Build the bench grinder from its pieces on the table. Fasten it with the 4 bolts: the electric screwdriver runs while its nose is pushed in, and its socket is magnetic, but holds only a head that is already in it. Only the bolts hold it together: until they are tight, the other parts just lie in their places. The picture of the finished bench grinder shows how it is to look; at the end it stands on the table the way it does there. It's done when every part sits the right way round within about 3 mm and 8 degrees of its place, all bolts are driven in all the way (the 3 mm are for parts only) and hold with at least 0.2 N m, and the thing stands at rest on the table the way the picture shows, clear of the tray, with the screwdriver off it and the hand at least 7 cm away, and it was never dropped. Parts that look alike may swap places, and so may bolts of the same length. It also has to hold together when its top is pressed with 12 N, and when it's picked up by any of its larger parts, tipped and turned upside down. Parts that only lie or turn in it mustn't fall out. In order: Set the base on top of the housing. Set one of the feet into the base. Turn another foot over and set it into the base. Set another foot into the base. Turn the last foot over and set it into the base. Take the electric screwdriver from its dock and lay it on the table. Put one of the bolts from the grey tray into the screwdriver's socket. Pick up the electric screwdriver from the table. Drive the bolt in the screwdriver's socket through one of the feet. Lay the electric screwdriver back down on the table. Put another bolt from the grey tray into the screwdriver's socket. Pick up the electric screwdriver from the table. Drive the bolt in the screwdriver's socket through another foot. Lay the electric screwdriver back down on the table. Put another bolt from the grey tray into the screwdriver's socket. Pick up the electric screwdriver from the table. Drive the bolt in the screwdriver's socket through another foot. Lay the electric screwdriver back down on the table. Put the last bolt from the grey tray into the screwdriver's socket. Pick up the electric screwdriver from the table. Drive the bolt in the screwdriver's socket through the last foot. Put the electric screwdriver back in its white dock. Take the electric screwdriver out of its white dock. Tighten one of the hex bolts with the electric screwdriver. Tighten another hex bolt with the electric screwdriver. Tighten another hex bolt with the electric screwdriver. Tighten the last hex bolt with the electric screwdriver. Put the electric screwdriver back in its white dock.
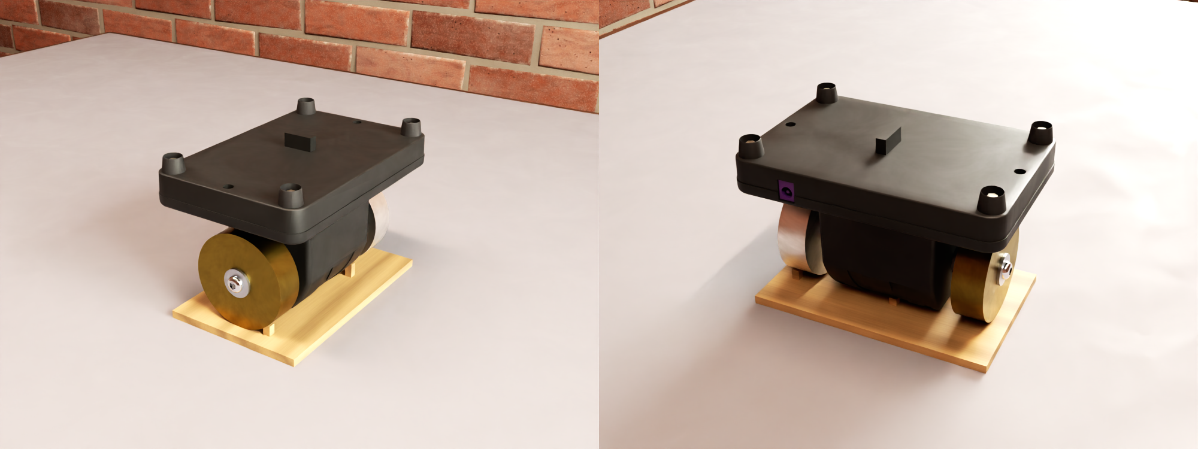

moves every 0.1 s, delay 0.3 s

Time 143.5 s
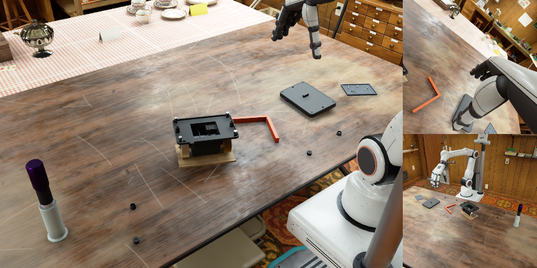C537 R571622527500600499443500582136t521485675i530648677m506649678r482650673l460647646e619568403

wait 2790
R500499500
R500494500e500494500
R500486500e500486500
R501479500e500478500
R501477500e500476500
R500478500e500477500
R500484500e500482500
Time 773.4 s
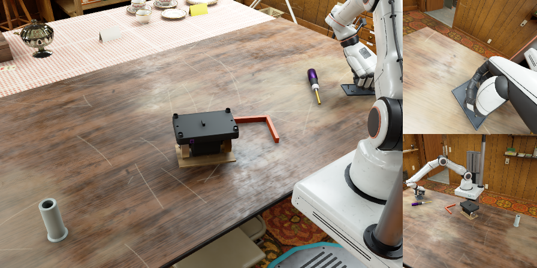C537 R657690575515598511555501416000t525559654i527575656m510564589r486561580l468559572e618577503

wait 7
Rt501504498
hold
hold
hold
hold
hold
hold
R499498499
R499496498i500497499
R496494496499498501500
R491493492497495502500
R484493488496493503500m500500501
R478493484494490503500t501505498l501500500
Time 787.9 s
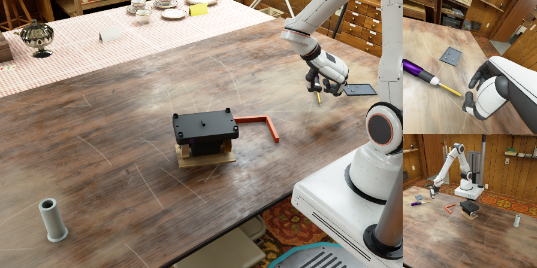C537 R607677547501598519600500492001t524550654i525583657m509562605r486557594l470555585e600546462

hold
hold
hold
hold
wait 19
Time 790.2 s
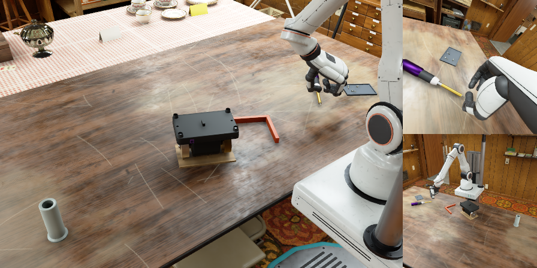C537 R607677547501598519600500492001t524550654i525583657m509562605r486557594l470555585e600546462

hold
hold
hold
hold
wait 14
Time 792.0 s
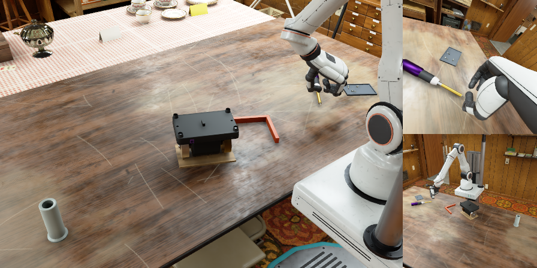C537 R607677547501598519600500492001t524550654i525583657m509562605r486557594l470555585e600546462

hold
hold
hold
hold
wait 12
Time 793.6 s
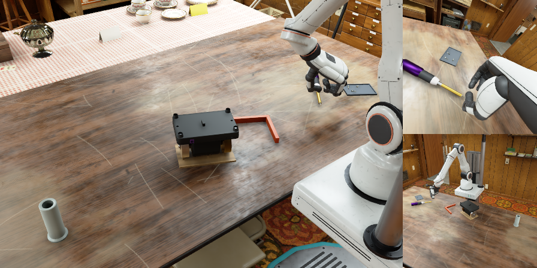C537 R607677547501598519600500492001t524550654i525583657m509562605r486557594l470555585e600546462

hold
hold
hold
hold
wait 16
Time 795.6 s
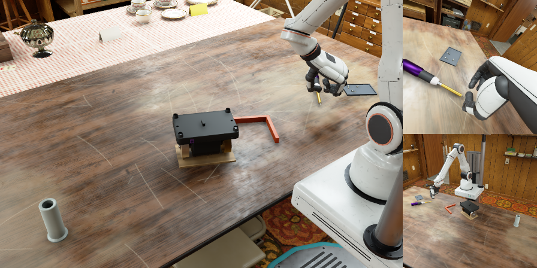C537 R607677547501598519600500492001t524550654i525583657m509562605r486557594l470555585e600546462

hold
hold
hold
hold
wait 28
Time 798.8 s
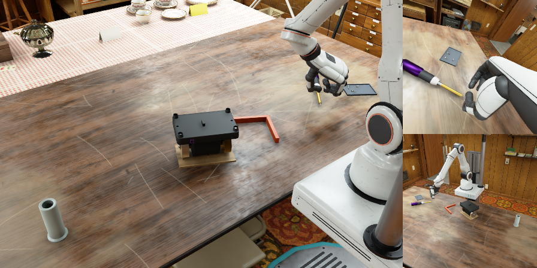C537 R607677547501598519600500492001t524550654i525583657m509562605r486557594l470555585e600546462

hold
hold
hold
hold
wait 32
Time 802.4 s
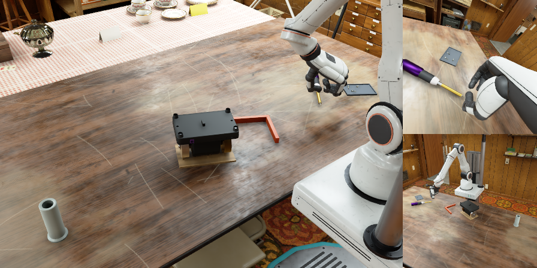C537 R607677547501598519600500492001t524550654i525583657m509562605r486557594l470555585e600546462

hold
hold
hold
hold
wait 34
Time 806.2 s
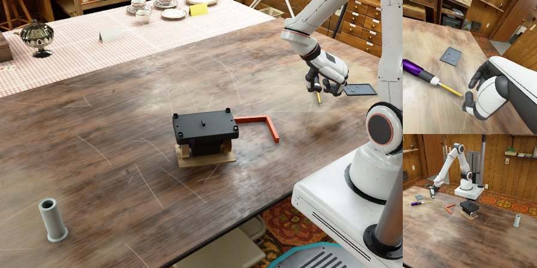C537 R607677547501598519600500492001t524550654i525583657m509562605r486557594l470555585e600546462

hold
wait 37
R500499502
R501499506
R502498513
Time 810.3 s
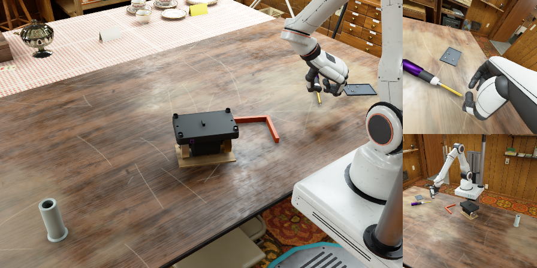C537 R607677547501598519600500492001t524550654i525583657m509562605r486557594l470555585e600546462

R503497521500501500500
R504496528
R504495535500501499500
R504495540
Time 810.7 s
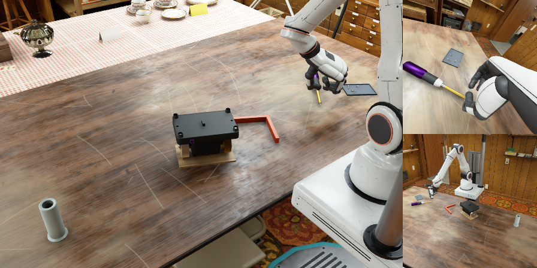C537 R607677552501598519600500491001t524550654i525583657m509562605r486557594l470555585e600546463

R504495542501501500500
R505495542
R505494540
R505494538502500500500
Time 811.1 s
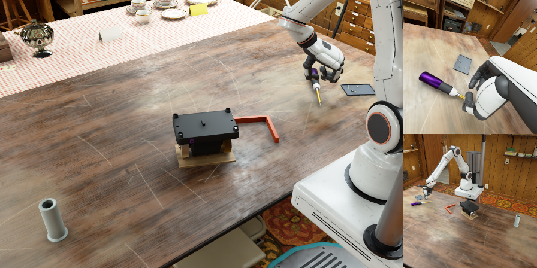C537 R609675570502598518599500490001t524550654i525583657m509562605r486557594l470555585e599553476

R504495533
R503496524
R502497516502499500500
R502498509
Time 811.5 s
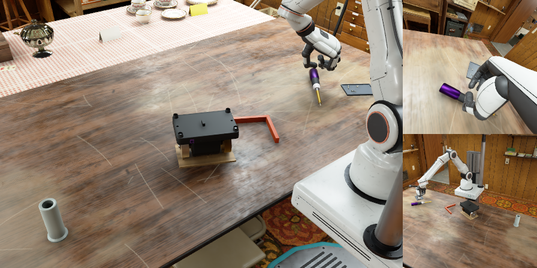C537 R611673587502598519599500489001t524550654i525583657m509562605r486557594l470555585e599560486

R501498504502500500500
hold
hold
hold
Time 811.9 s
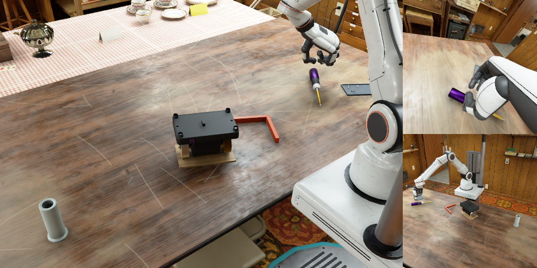C537 R612672592502598520599500489001t524550654i525583657m509562605r486557594l470555585e599562489

hold
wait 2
Rt500498503i499503504m500500503
Rt500485515i497519517m499502521r500496510l500500502
Rt500467522i497542521m497525553r498506544l502496524
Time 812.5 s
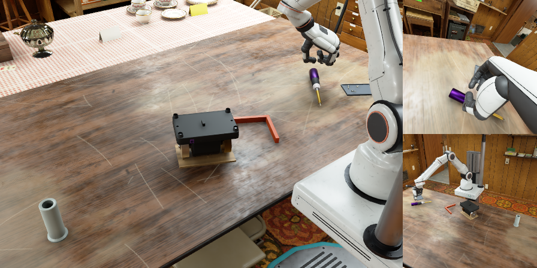C537 R612672592502598521599500489001t524550654i525583657m509562605r486557594l470555585e599562489

Rt501449517i504550514m496568565r494549573l497520559
Rt498455506i506536503m496582544r498582563l490569562
Rt497472498i506517498m500557514r498574529l489587532
Rt497487497i503509497m501524500r500544503l492561501
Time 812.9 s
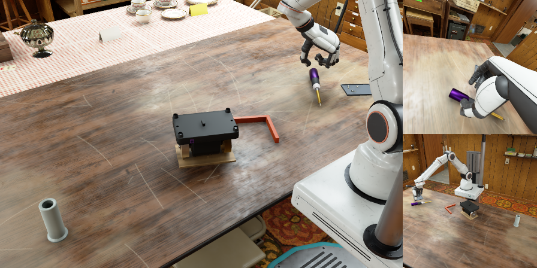C537 R612672592502598521599500489073t524514677i523628680m506590663r485567645l471553617e599562489

Ri502506498r500519498l499527491
Rr500509498l500511495
Ri500501500l501506497
hold
